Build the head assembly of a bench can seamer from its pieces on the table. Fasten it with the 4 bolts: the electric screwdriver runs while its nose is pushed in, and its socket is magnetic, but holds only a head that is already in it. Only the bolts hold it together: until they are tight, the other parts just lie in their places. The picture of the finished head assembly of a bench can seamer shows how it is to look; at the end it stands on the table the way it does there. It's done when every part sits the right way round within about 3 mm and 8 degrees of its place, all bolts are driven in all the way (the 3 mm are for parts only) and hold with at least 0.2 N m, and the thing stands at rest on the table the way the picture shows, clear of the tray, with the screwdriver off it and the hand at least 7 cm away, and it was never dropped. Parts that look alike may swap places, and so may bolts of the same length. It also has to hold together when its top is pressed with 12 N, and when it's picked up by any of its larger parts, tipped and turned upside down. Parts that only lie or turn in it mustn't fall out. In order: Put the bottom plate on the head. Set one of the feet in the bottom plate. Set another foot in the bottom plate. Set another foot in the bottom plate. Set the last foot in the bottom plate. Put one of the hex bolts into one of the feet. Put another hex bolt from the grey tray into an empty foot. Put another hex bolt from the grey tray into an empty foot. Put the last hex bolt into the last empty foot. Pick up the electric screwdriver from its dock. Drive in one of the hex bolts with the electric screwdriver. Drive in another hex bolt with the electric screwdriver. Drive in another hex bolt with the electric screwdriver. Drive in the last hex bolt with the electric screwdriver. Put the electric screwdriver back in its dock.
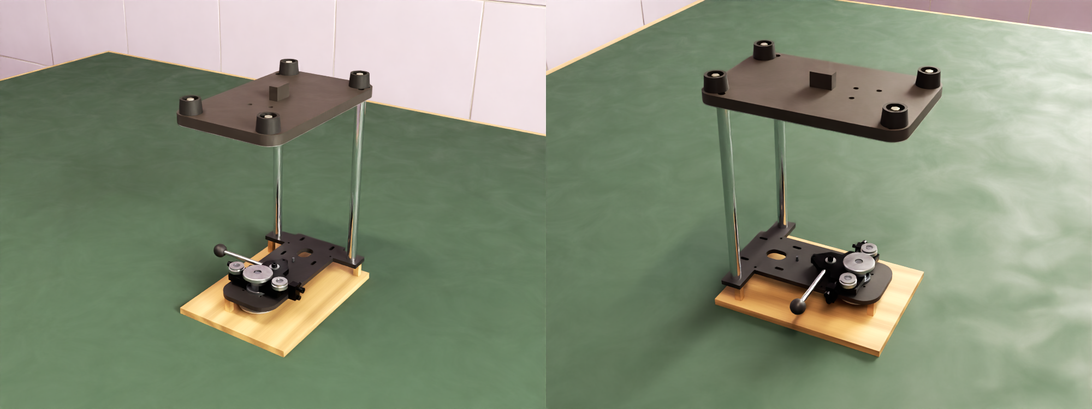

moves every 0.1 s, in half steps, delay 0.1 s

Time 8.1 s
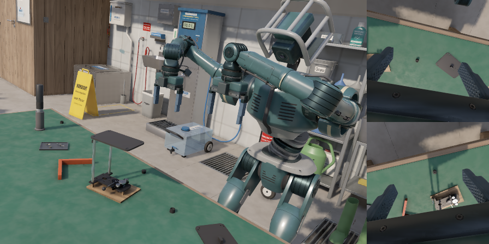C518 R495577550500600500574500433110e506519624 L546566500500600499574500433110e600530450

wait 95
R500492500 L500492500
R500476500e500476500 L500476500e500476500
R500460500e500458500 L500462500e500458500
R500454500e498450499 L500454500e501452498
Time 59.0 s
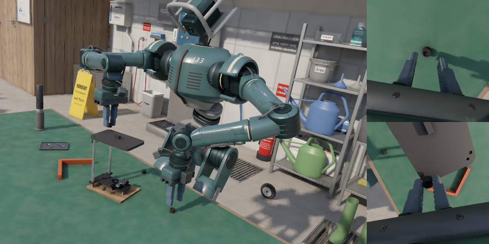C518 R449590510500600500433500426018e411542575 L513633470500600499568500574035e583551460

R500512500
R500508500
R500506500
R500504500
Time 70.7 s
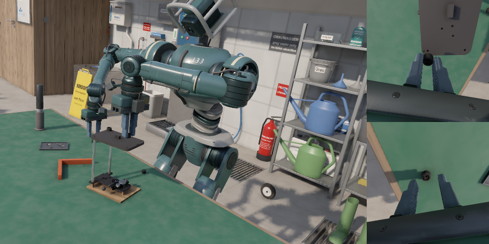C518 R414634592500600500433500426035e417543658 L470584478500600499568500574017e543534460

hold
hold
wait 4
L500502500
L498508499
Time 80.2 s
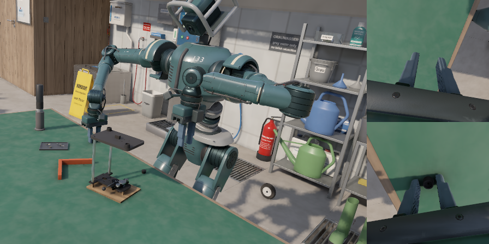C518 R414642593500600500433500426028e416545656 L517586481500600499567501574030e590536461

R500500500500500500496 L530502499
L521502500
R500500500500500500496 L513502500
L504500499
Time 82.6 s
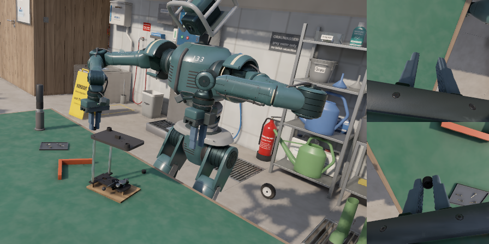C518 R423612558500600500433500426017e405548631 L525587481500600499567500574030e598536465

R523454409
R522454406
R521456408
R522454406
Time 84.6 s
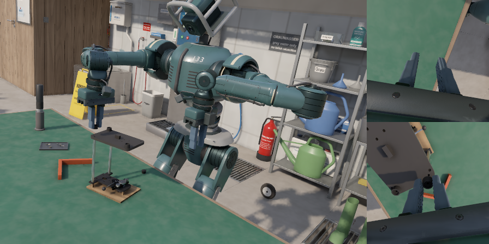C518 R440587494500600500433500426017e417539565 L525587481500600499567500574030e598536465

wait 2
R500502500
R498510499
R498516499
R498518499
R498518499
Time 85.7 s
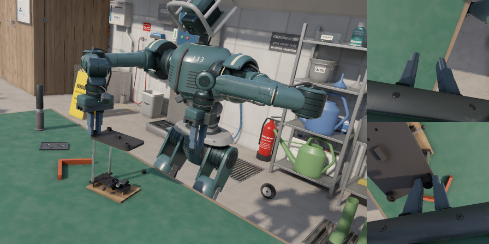C518 R440592494500600500433500426017e417542566 L525587481500600499567500574030e598536465

R501506498
hold
R500502500
hold
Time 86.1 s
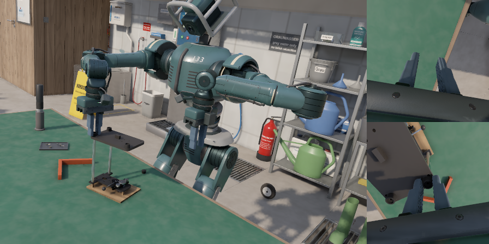C518 R440593494500600500433500426017e417542565 L525587481500600499567500574030e598536465

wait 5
R500500500500500500514
R500502500500500500513
hold
hold
hold
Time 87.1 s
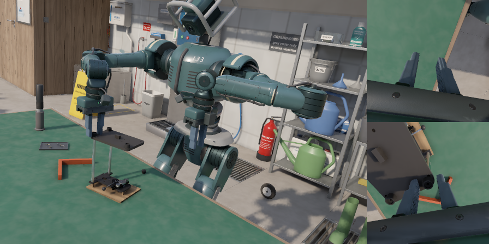C518 R440593494500600500433500426030e417542565 L525587481500600499567500574030e598536465

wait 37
R501498498500500500504
R500486500
R500466500
R517452514
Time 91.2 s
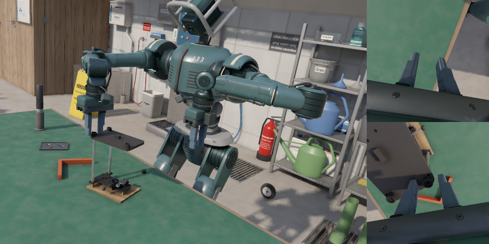C518 R440591494500600500433500426034e417542565 L525587481500600499567500574030e598536465

R540448532
R559462551
R571484561
R576500564
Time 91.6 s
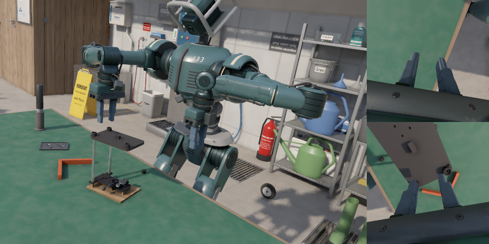C518 R449582502499600499433499426034e415537568 L525587481500600499567500574030e598536465

R577508569
R572530565
R562558556
R551578544
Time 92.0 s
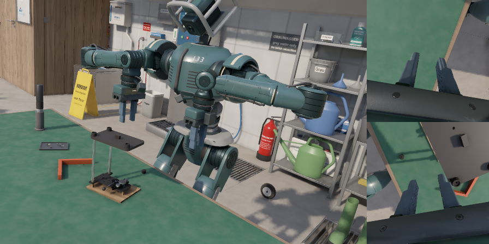C518 R465586516499600499433499426034e414540570 L525587481500600499567500574030e598536465

R543586537
R540588534
R540588532
R540590532
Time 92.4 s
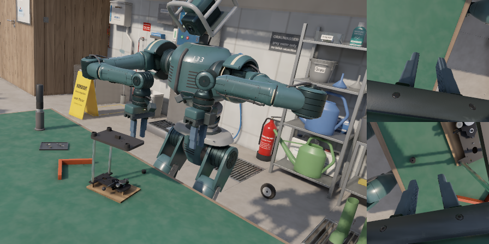C518 R474605524500600500433499426034e415550571 L525587481500600499567500574030e598536465

R536592532
R529584528
R521572519
R511556510
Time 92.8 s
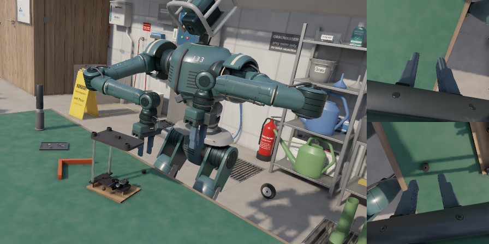C518 R481624530500600500433500426034e418561571 L525587481500600499567500574030e598536465

R505542504
R500530500
R498522499
R498514499
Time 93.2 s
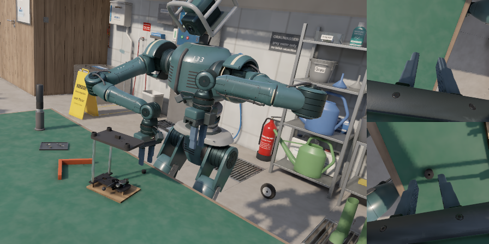C518 R482633531500600500433500426034e420566572 L525587481500600499567500574030e598536465

hold
R500500500
hold
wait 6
R500502500500500500503 L500496500501502503500
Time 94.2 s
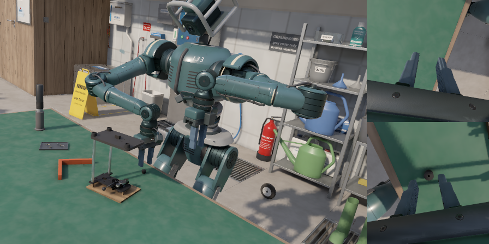C518 R482634531500600500433500426034e420567572 L525587481500600499567500574030e598536465

R498510499 L499478502504502506500
R497520501 L494460506511500512500
R497524501500500500496 L477454512522500522500
R499522502 L461458517531500533500
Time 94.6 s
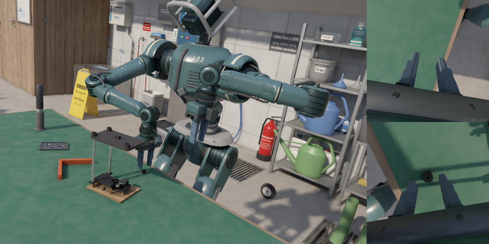C518 R482636531500600500433500426037e420568573 L524581482493600505567501574030e601535466

R500516500 L450466520538500539500
R500512500 L445474522539500542500
R500510500 L441480525539500542500
R500508500 L439482527539500542500
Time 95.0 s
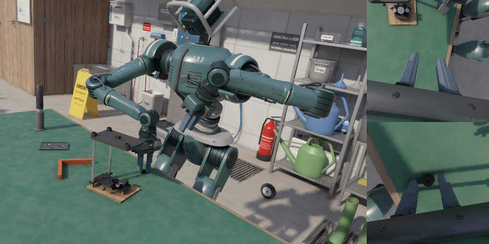C518 R482640531500600500433500426033e420570573 L513574487465588531568500574030e606536470

R500506500 L440484525539500542500
R500504500500500500496 L442484523539500542500
L442484523539500542500
R500500500500500500496 L444484524539500542500
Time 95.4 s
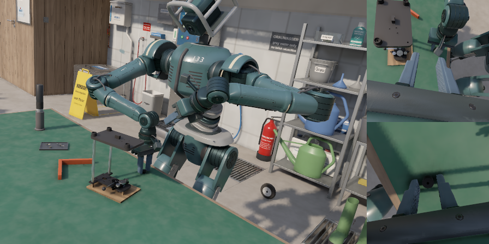C518 R482641531500600500433500426029e421570573 L500571492442561554568500573030e607539470

L445482522539500542500
R500500500500500500496 L448482519537498541500e475528486
Re497498497 L455484515533500536500
R499498502500500500496 L465484512526500529500
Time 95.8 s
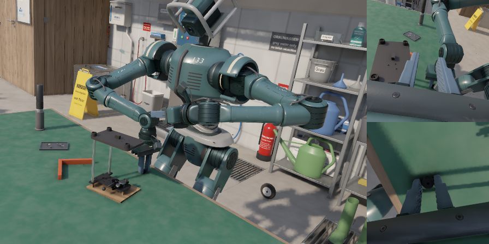C518 R482641531500600500433500426022e421571573 L488567496429524566568501573030e603544468

R500498500 L472488508520500521500
R500502500500500500496 L479492506516500516500
L486492506511500512500
R500500500500500500496 L492496506506500508500
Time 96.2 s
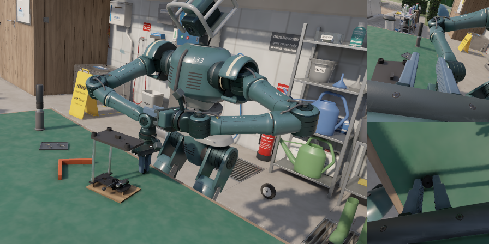C518 R482641531500600500433500426018e420570573 L483565498427503568568500573030e597549465

L495498503503500503500
hold
hold
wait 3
R500496500
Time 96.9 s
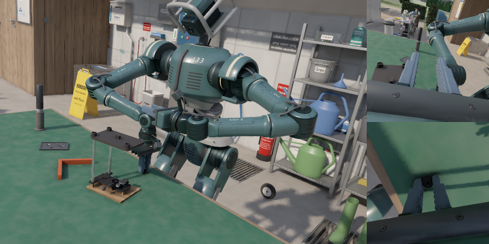C518 R481641531500600500433499426018e420570573 L482564498427500568568500573030e596551465

R501488498499500497500
R499474497497500495500
R498458499494500494500
R494442498487500487500
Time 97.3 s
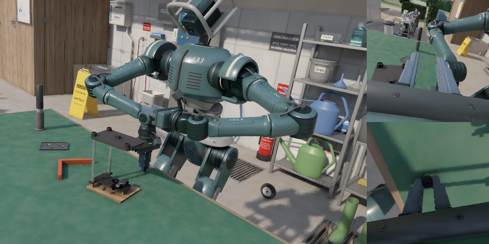C518 R481637531502600498433500426018e419569574 L482564498427500568568500573030e596551465

R488426492478500476500
R481414486469500465500
R474414483465500459500
R470416482463500459500
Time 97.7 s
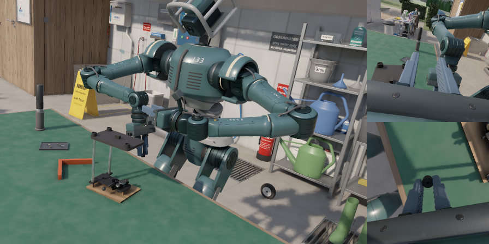C518 R479620529522595480433500426018e410563586 L482564498427500568568500573030e596551465

R473416481461500458500
R474416481461500458500
R473414479461500458500
R471412478461500458500
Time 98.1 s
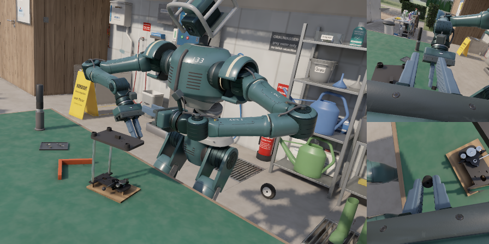C518 R473601525549575456433500426018e404559610 L482564498427500568568500573030e596551465

R469412479461500458500
R468410481461500458500 L495500503
R468410481461500458500 L485502514
R470416482461500458500 L473502525
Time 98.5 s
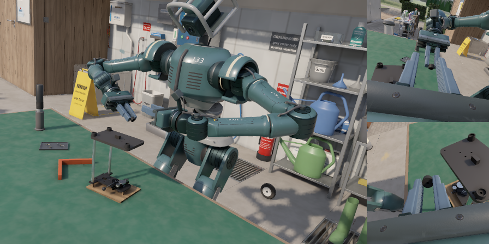C518 R466581521567542439433500426018e406559625 L481564499427500568568501573030e596551465

R474426481465500464500 L467500531
R483440482472502470500 L467498531
R495460482478502476500 L472500527
R506478483485500482500 L479500519
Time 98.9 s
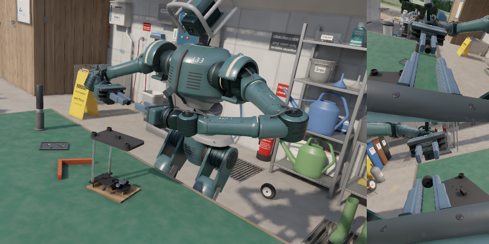C518 R462566517573509433433499426018e409568628 L474564505427500568568501573030e589554463

R512490483 L483500513
R513496485497500495500 L488500511
R512500489497500497500 L491502508
R508502494 L494502504
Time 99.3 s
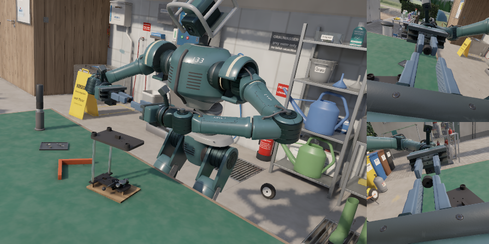C518 R464564514574501433433500426018e411573625 L471564508427500568568501573030e585555462

R503500497
hold
hold
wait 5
L497500503
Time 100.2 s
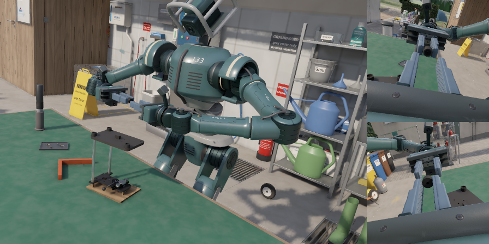C518 R465564513574500433433499426018e412574624 L470564508427500568568501573030e585556462

L493500508
L488498511
L486498512
L486500512500498500500
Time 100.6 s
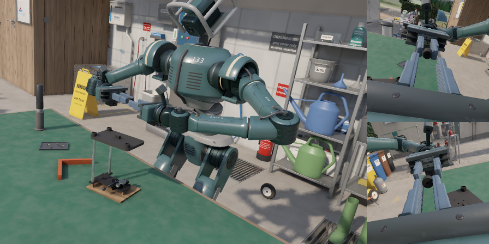C518 R465564513574500433433499426018e412574624 L468564510427500568568501573030e583556462

L487500513
L491500510
L494500506
L494500504
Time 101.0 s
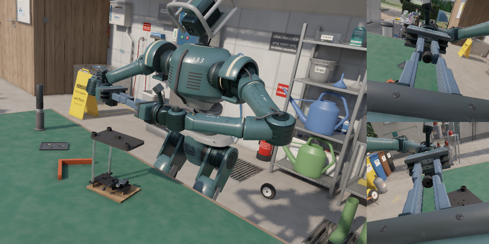C518 R465564513574500433433499426018e412574624 L466564512426500568568501574030e580557461

hold
L497498501
hold
L499500502
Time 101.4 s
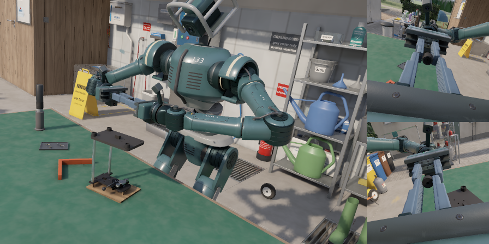C518 R465564513574500433433499426018e412574624 L465564513426500568568501574030e579557461

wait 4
L500500500500500500496
hold
L497500501
L497500501500500500496
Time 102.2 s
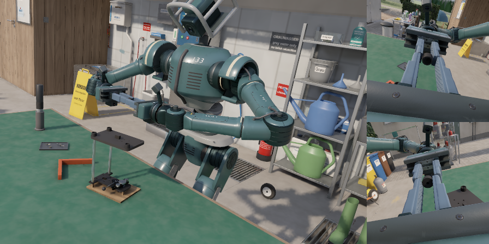C518 R465564513574500433433499426018e412574624 L465564513426500568568501574026e579557461

hold
L501500498500500500496
hold
L500500500500500500496
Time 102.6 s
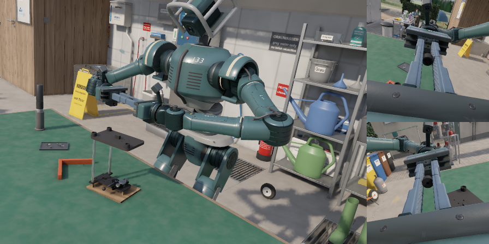C518 R465564513574500433433499426018e412574624 L465564513426500568568501574018e579557461

hold
L500500500500500500496
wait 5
R500500500500500500514
R500500500500500500513
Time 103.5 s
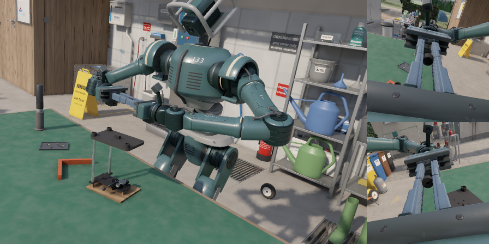C518 R465564513574500433433499426018e412574624 L465564513426500568568501574017e579557461

R494500504502500501540 L500500500500502500500
R482500517503500503540
R464506533506500506540e492468537 L502502501497500497500
R444522545514500515540 L506502496494500494500
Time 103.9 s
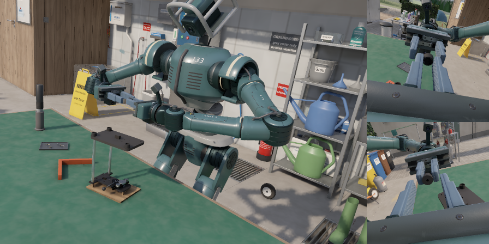C518 R462564516574502433433499426047e411573626 L465564513427500568568501573017e578557461

R427536550522500524533 L512504489489500490500
R421546550528500530500 L520506483483500482500
R419554550531500533500 L526510477477500474500
R416558546533500536500 L528514471467500464500e514416496
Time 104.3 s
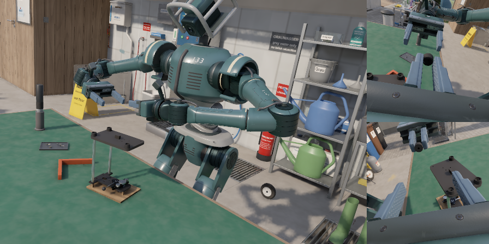C518 R446573526571527435433499426083e409561636 L468565510427515567568501573017e581550460

R414560546533500536500 L524520470461500458500
R415560548535500536500 L520524471460500456500
R415560548535500536500 L517524474460500456500
R415556548535500536500 L512522475460500456500
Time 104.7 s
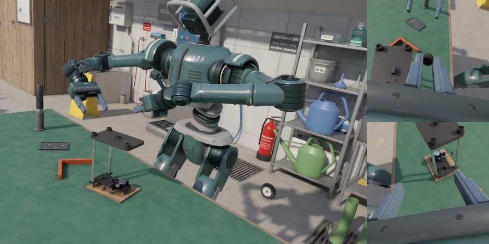C518 R428586536559560446433499426084e409553640 L473570504438554557568500573017e581531459

R415556550535500536500 L512522475460500456500e445410514
R413556550535500536500 L512522476457500457500
R413554550535500536500 L511522478457500457500
R413552550534500538500 L511524478459500457500
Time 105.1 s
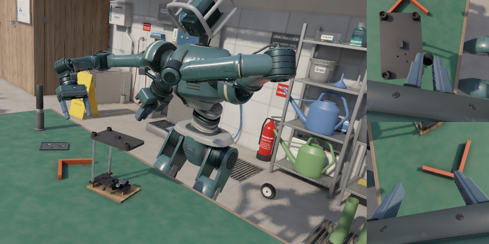C518 R408598547539585464433500426084e408552639 L476575499461585536568501573017e570513461

R414556552534500538500 L511528480461500458500
R413558550533500536500 L509528484465500464500
R421560544531500533500 L507526490472500470500
R440556531525500527500 L506524494480500479500e448476525
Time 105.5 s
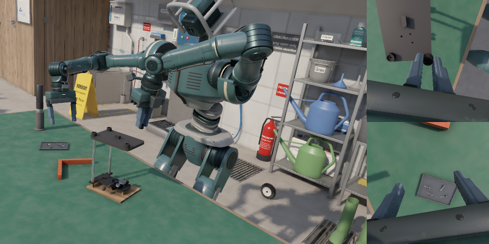C518 R389611558514598487433500426084e407552636 L478581495489599510568500573017e553500467

R463550517519498521500 L508522496486500485500
R484542510511498512500 L504516499490500491500
R499532504504500506500 L503510499494500494500
R502524501501500503500 L500504500
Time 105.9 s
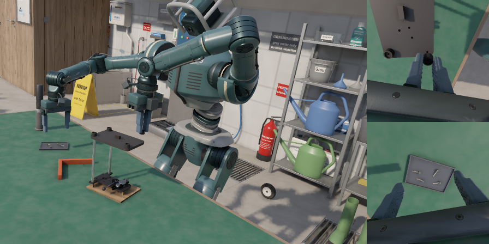C518 R382621562501600499433500426084e406555633 L479585495499600500568500573017e544497472

R502516501501500503500e499498497
hold
hold
hold
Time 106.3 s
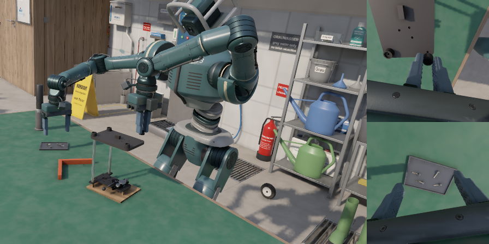C518 R382624562500600500433500426084e406555632 L479585494500600499568500573017e543497472

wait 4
L500502500
L500508500
L501514498
L501518498
L498518499
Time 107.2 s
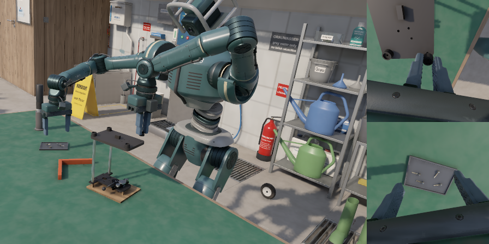C518 R382624562500600500433500426084e406555632 L479587494500600500568500573017e542497472

L497516501
L500514500
L503512499
L503508499
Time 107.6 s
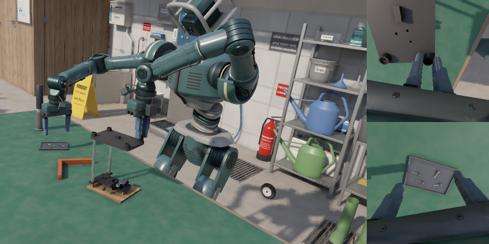C518 R382624562500600500433500426084e406555632 L479590494500600500568500573017e541499471

L500506500
hold
L499504502
hold
hold
